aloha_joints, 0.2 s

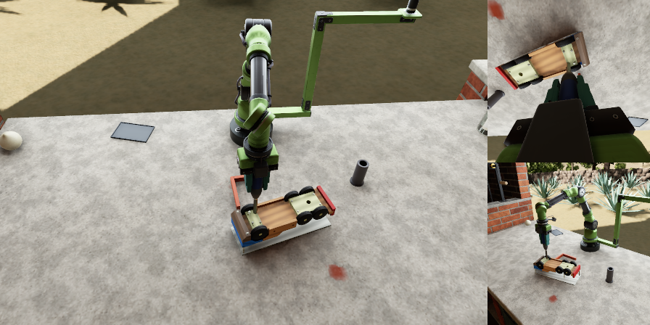R joints 2 24 -3 81 -25 89 -39, 455 -31 977, 0 0 -100, 12 -99 0, 33. Camera 1060 -115 1685, -70 6 -71, 7 100 1
[0.028, 0.412, -0.058, 1.421, -0.433, 1.561, -0.673, 0.35]

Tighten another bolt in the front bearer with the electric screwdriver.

[0.031, 0.410, -0.052, 1.414, -0.439, 1.572, -0.703, 0.00]
